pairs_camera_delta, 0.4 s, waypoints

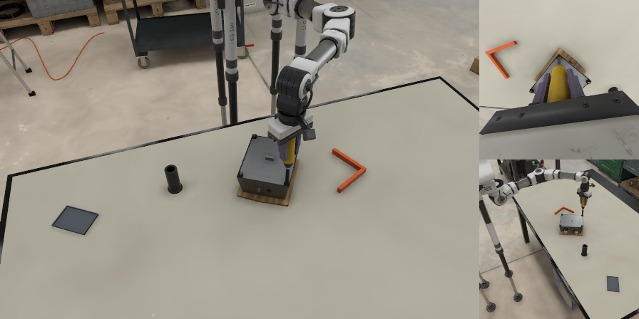R 132 -18 1035, 5 69 72, -80 46 -39, 30. Base. Camera 954, -4 -70 -72

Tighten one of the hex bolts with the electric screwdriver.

position x=+0 y=+4 z=+4 rotation rx=+0.4 ry=-0.2 rz=+0.2 grip=-10 | base forward=+0 left=+0 turn_left=+0.0
